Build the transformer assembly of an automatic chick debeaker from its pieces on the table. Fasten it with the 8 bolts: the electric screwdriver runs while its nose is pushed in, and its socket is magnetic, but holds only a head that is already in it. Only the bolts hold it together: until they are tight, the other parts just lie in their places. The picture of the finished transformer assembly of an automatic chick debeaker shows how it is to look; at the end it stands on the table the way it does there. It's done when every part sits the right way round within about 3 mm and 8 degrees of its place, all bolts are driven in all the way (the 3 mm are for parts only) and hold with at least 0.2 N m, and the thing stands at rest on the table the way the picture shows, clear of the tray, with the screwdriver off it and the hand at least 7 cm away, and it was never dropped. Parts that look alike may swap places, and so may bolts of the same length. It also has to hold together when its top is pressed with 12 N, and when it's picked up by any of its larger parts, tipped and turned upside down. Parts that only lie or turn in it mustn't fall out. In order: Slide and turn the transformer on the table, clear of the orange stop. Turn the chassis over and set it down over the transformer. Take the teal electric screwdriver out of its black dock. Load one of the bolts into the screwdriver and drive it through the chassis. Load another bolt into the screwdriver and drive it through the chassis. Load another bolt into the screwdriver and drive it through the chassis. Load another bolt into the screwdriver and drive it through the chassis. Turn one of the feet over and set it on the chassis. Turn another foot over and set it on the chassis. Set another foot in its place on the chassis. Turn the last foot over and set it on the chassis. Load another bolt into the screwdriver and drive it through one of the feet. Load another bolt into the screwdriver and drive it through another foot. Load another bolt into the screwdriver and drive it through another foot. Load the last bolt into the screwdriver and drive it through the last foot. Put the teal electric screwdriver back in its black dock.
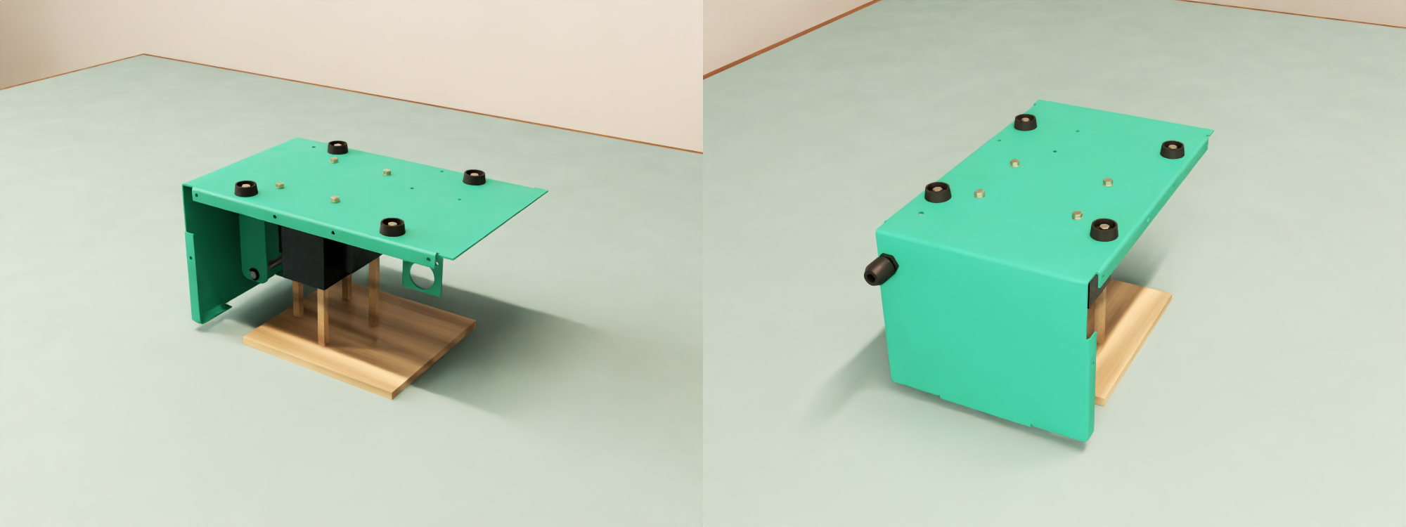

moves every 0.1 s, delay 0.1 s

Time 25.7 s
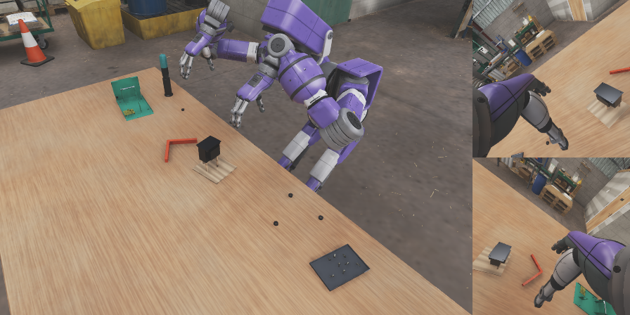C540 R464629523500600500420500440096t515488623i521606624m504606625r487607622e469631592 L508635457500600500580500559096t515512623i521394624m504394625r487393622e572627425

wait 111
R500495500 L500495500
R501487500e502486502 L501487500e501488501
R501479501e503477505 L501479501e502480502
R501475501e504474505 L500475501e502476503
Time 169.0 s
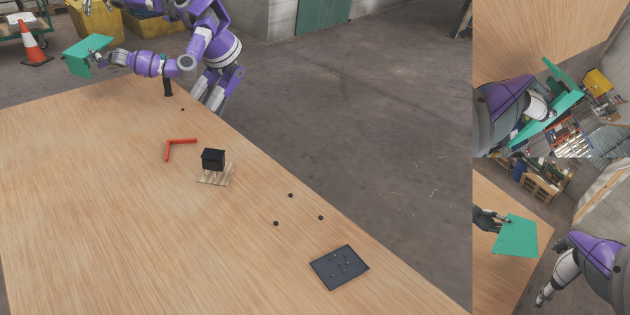C540 R323616674500600500421500439096t515488623i521606624m504606625r487607622e329617745 L324645614426460553533409476000t515458624i522447624m504448625r487452620e443653584

Lm500514492
hold
hold
Lm501515491
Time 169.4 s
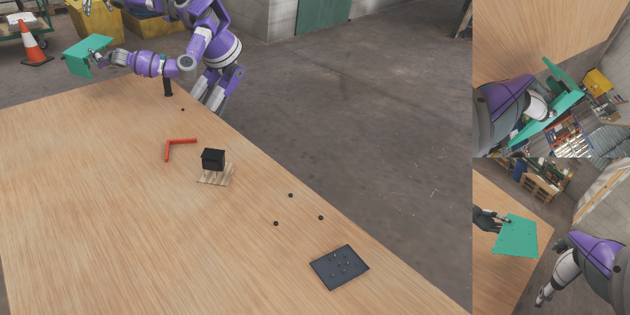C540 R323616674500600500421500439096t515488623i521606624m504606625r487607622e329617745 L324645614426460553533409476000t515458624i522447624m504448625r487452620e443653584

hold
hold
Lm500515492
Lm500514492
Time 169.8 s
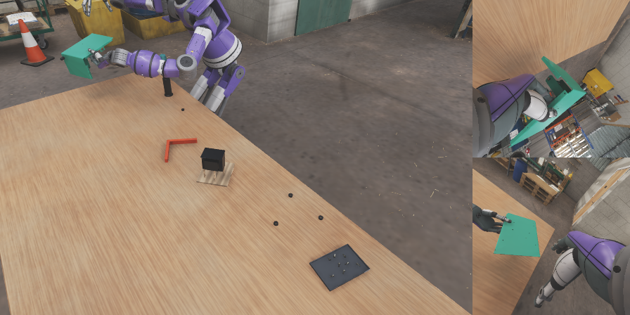C540 R323616674500600500421500439096t515488623i521606624m504606625r487607622e329617745 L324645614426460553533409476000t515458624i522448624m505448625r487451620e443653584

hold
Lm498513493
hold
Lt502464479m500514492
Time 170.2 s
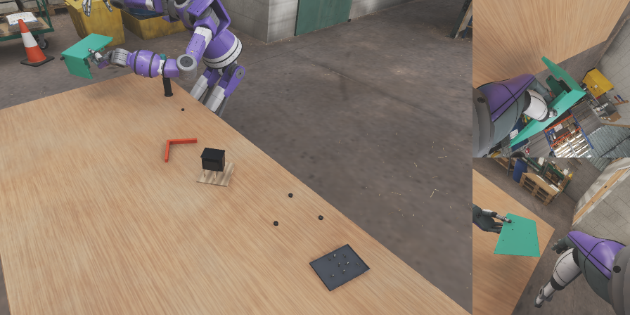C540 R323616674500600500421500439096t515488623i521606624m504606625r487607622e329617745 L324645614426460553533409476000t515458624i522447624m503448625r487451620e443653584

Lm503516490
Lm504516490
hold
Lm501515492
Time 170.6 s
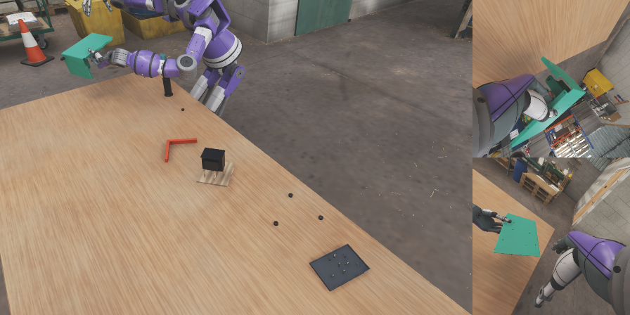C540 R323616674500600500421500439096t515488623i521606624m504606625r487607622e329617745 L324645614426460553533409476000t515458624i522447624m504448625r488452620e443653584

Lm501514492
hold
Lm500514492
hold
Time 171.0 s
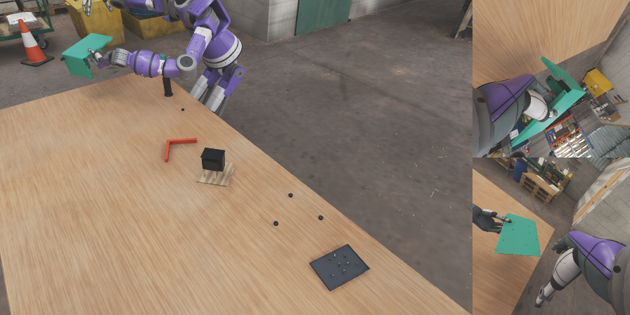C540 R323616674500600500421500439096t515488623i521606624m504606625r487607622e329617745 L324645614426460553533409476000t515458624i522447624m504448625r488452620e443653584

Lm502515492
Lm504516490
hold
Lm503515491
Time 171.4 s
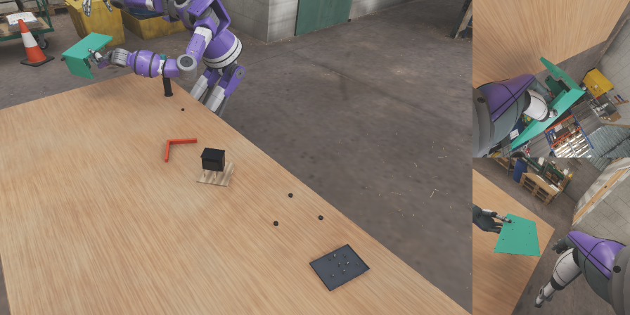C540 R323616674500600500421500439096t515488623i521606624m504606625r487607622e329617745 L324645614426460553533409476000t515458624i522447624m503449625r488452620e443653584

Lm501514492
hold
hold
Lm499513493
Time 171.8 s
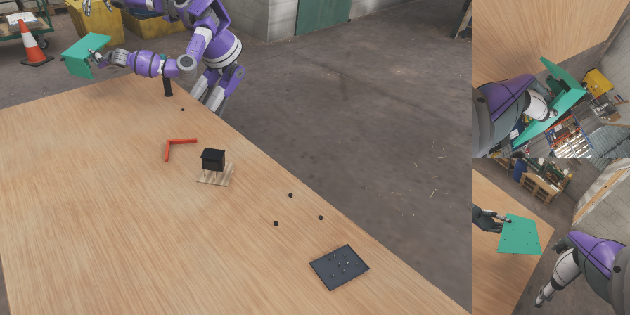C540 R323616674500600500421500439096t515488623i521606624m504606625r487607622e329617745 L324645614426460553533409476000t516458624i522447624m507448625r488452620e443653584

Lm498512493
hold
Lm499513493
Lm501515492
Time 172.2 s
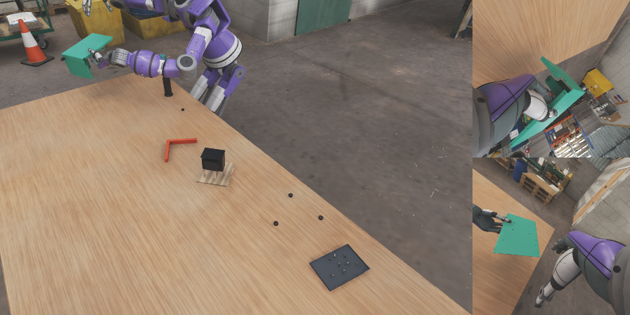C540 R323616674500600500421500439096t515488623i521606624m504606625r487607622e329617745 L324645614426460553533409476000t515458624i522447624m503448625r488452620e443653584

hold
Lm498513493
hold
hold
